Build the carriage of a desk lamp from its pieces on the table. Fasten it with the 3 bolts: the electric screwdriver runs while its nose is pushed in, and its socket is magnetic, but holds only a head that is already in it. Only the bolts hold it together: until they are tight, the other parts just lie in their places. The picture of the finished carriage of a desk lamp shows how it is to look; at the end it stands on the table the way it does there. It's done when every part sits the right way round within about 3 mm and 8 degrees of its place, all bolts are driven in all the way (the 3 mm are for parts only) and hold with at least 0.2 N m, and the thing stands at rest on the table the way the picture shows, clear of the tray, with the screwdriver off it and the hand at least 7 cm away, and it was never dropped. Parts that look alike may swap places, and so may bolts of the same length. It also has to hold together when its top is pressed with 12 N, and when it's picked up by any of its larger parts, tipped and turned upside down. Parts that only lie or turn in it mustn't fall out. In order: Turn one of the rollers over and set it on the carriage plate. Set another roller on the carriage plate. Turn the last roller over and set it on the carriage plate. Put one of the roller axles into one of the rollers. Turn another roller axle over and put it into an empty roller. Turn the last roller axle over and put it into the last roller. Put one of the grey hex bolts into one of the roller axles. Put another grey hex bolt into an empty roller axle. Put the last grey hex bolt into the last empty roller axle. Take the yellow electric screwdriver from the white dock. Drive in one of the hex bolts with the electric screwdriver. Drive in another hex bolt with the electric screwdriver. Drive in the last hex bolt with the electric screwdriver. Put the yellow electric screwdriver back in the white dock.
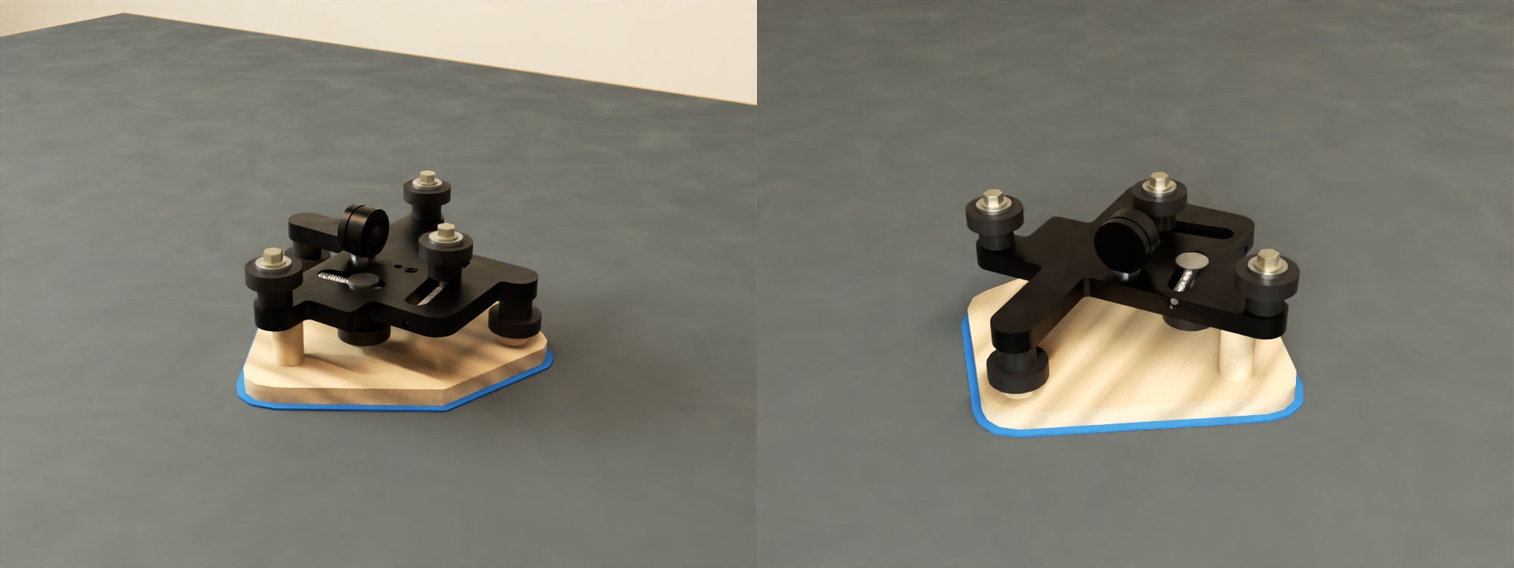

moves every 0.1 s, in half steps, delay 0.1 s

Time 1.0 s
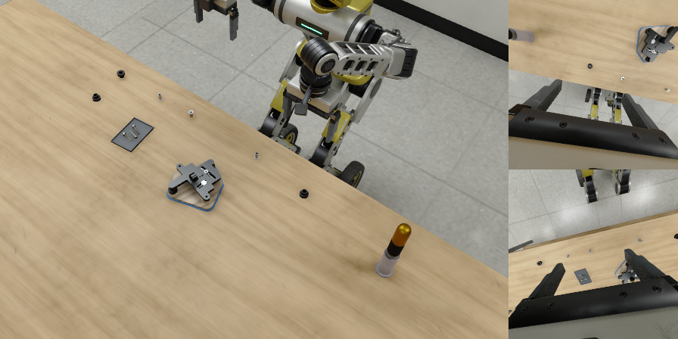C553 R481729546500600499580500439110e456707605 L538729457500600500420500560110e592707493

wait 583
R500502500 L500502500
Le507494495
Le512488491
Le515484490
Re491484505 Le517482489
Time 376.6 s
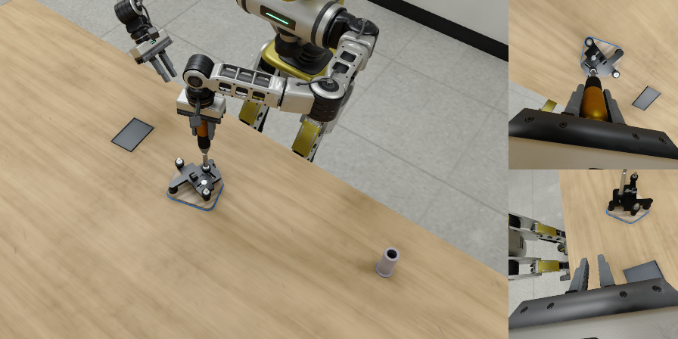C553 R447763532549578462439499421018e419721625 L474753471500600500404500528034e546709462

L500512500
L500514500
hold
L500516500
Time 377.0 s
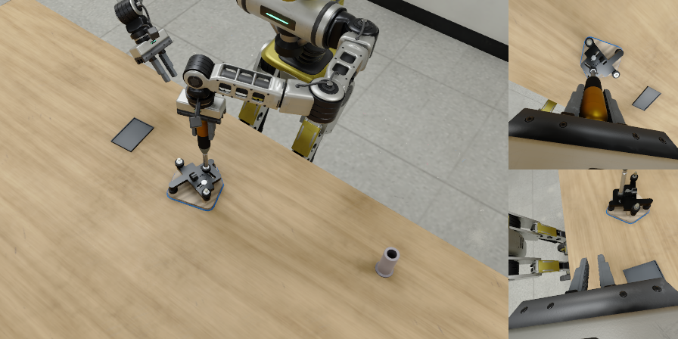C553 R447763532549578462439499421018e419721625 L474754471500600500404500528034e545711462

hold
hold
L500516500
hold
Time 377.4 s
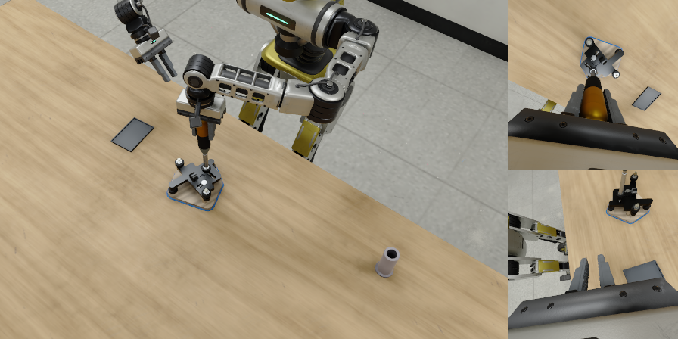C553 R447763532549578462439499421018e419721625 L474754471500600500404500528034e545711462

L500516500
hold
L500518500
hold
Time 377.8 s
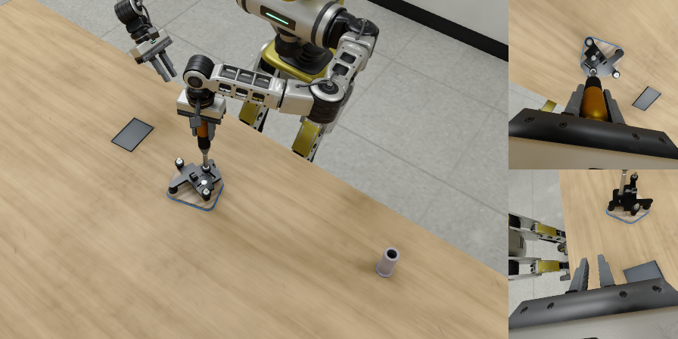C553 R447763532549578462439499421018e419721625 L474754471500600500404500528034e545711462

hold
hold
hold
hold
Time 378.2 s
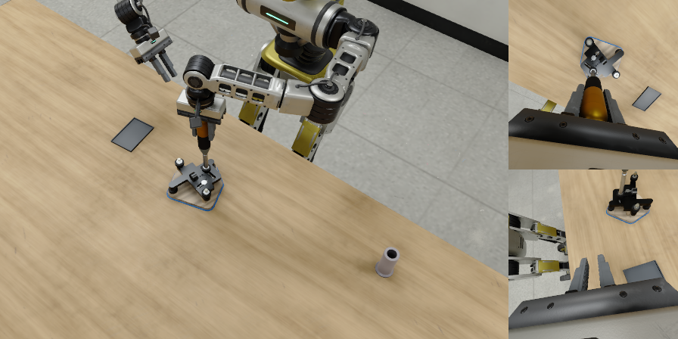C553 R447763532549578462439499421018e419721625 L474754471500600500404500528034e545711462

hold
L500516500
hold
L500516500
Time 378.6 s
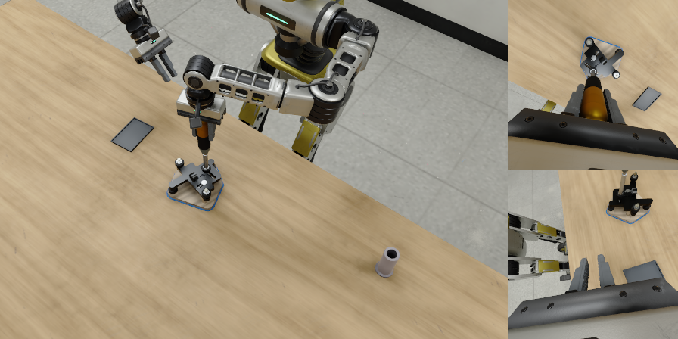C553 R447763532549578462439499421018e419721625 L474755471500600500404500528034e545711462

hold
hold
hold
Le497522499
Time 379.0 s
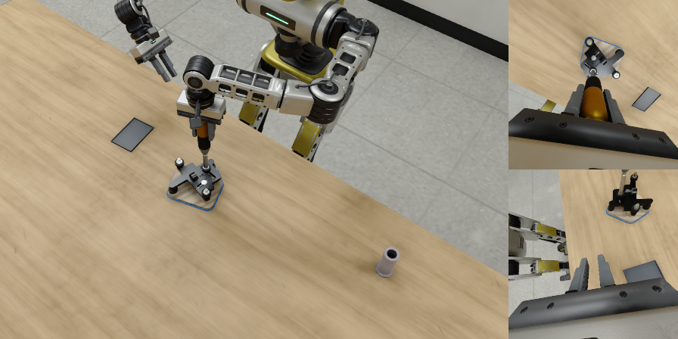C553 R447763532549578462439499421018e419721625 L474755471500600500404500528034e545711462

L500516500500502500500
hold
hold
hold
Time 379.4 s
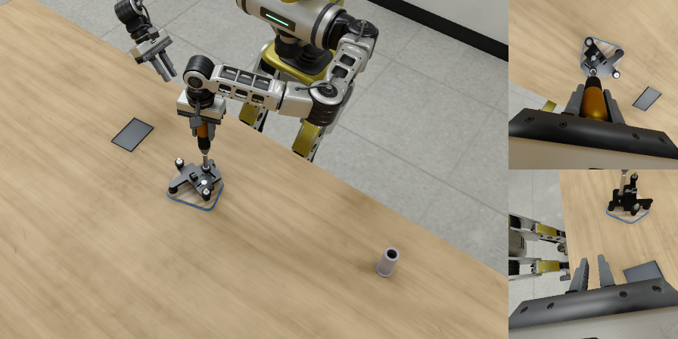C553 R447763532549578462439499421018e419722625 L474755471500600499404500529034e545713462

hold
L499514498
L499512498
L499508498
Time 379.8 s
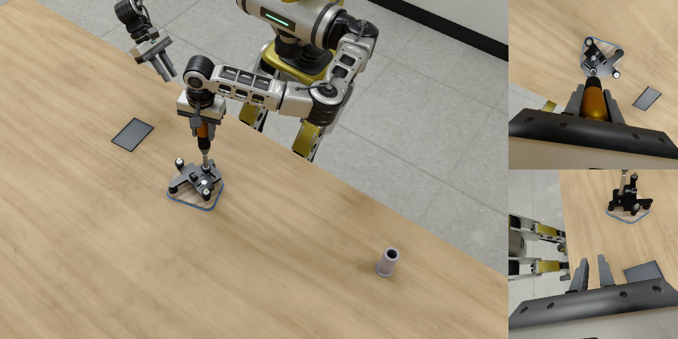C553 R447763532549578462439499421018e419722625 L474755471500600500404500529034e545713462

L500502500
L500494500
L500482500
L496472501
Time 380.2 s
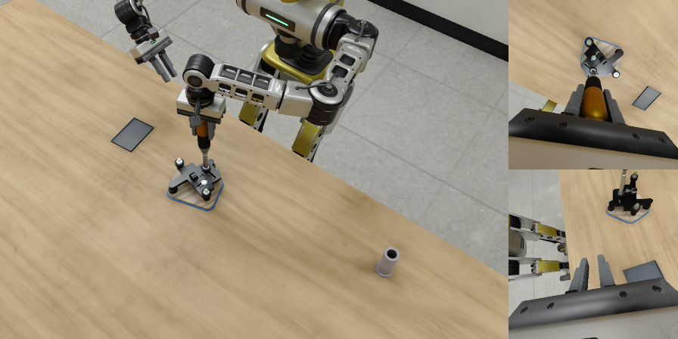C553 R447763532549578462439499421018e419722625 L474752471500600500404500529034e545712462

L488458502
L472462506
L455474511
L442486516
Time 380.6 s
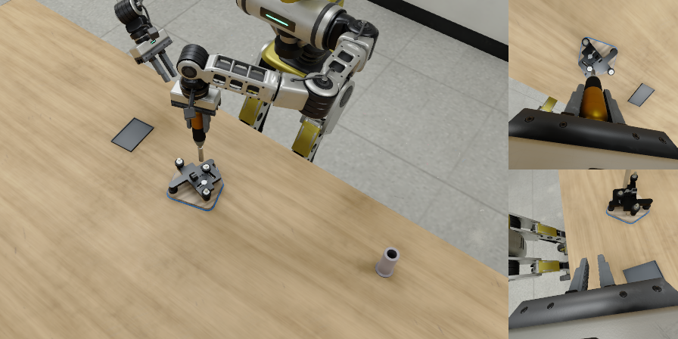C553 R447763532549578462439499421018e419722625 L467746473500600500404500529034e539708466

L435496516
L441506514
L457514510
L474516505
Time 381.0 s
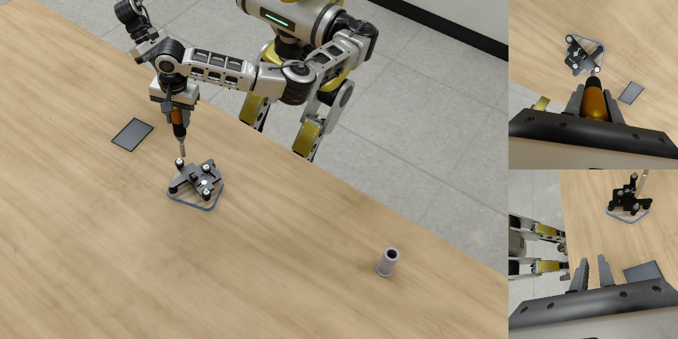C553 R447763532549578462439499421018e419722625 L457747475500600500404500529034e528708474

L488514502
L496508501
hold
hold
